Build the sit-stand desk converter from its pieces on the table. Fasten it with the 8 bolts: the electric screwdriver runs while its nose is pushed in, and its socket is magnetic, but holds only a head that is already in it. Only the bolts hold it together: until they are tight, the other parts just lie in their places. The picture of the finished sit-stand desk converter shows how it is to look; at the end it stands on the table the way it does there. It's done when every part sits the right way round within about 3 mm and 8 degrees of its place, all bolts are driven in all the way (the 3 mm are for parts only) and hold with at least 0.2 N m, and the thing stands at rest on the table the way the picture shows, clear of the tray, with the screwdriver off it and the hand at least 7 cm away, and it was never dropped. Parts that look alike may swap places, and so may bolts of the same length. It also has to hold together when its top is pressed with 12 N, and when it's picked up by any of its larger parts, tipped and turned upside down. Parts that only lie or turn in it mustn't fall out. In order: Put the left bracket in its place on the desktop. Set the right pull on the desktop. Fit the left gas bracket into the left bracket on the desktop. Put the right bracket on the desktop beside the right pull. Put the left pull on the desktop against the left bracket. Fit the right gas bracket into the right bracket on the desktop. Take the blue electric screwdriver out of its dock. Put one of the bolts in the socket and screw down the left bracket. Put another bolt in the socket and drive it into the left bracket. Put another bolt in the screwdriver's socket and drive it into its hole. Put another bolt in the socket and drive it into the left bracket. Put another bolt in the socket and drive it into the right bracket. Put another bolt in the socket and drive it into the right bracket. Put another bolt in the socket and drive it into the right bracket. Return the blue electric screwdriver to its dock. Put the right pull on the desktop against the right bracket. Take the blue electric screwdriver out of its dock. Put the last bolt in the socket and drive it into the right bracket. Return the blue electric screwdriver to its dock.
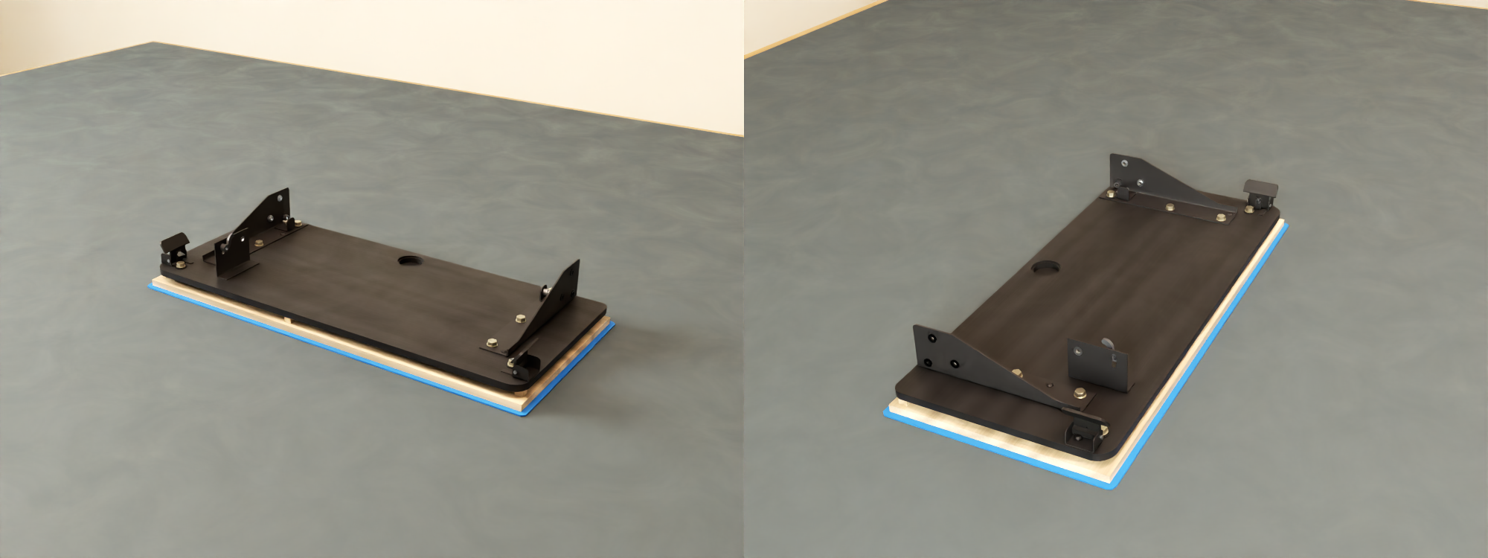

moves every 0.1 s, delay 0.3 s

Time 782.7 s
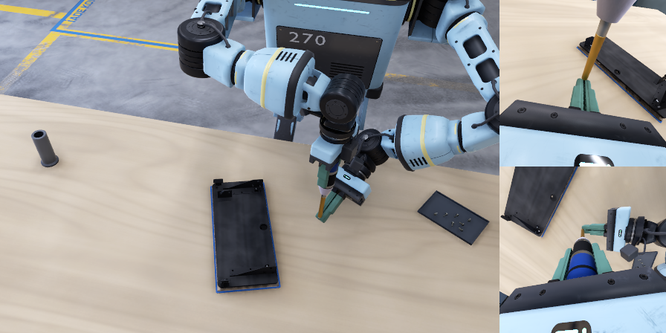C546 R543687426500600500562500579035e476629465 L543723426439548436427500569002e637654440

R500500501500518501500
R500500500500518501500
R500499500501518500500
R500500500500518500500
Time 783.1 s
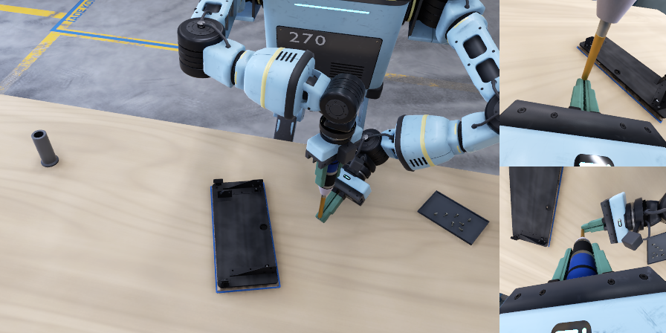C546 R543687426500600500583500556035e476629465 L543723426439548436427500569002e637654440

R500500500500518500500
R500500500500518500500
R500500500500512500500
R500500500500501500500
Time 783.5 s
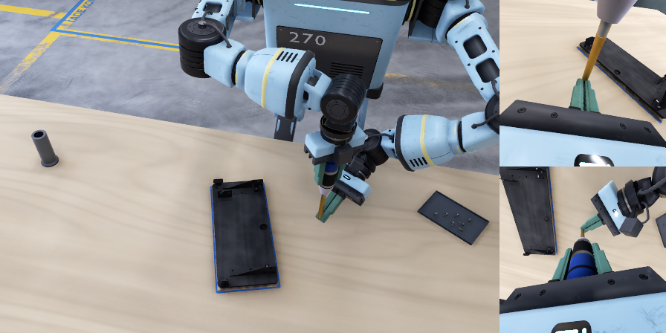C546 R543687426499600500594501534035e477629465 L543722426439548436427500569002e637654440

R500500500500495500500
hold
hold
hold
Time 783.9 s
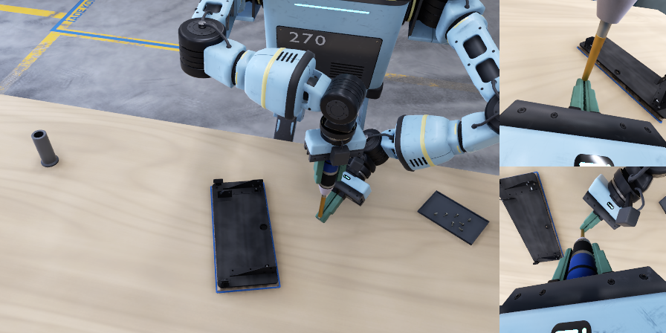C546 R543687426500600501598500518035e477629465 L543723426440548436427500569002e637654440

hold
Re500520500
hold
hold
hold
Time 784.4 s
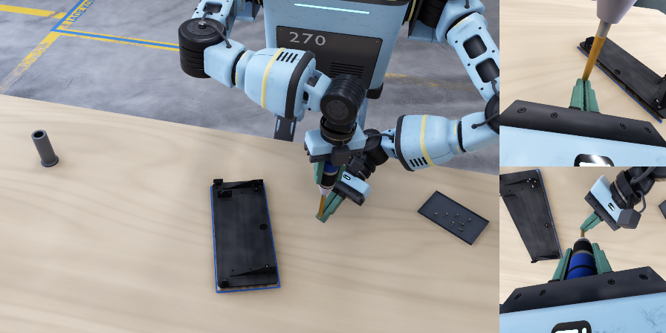C546 R543687426500600501598500521035e477629465 L543723426440548436427500569002e637654440

R500500501
hold
hold
hold
